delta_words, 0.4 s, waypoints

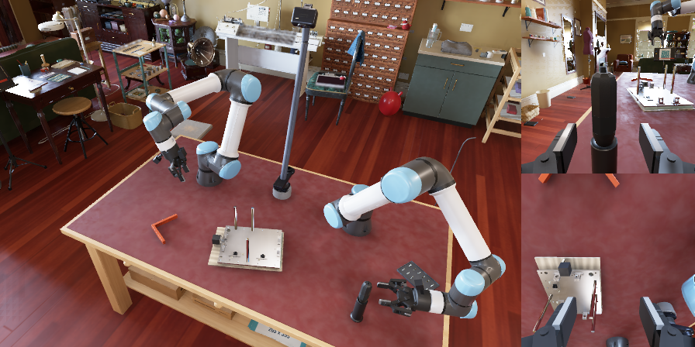R -323 950 1229, 34 94 -3, 9 0 100, 62. L 457 1090 725, -98 0 18, 18 0 98, 62. Camera 1252, 1 61 79, 100 -2 0

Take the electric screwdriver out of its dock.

R right 0 L left 4 down 2 tipaway 0
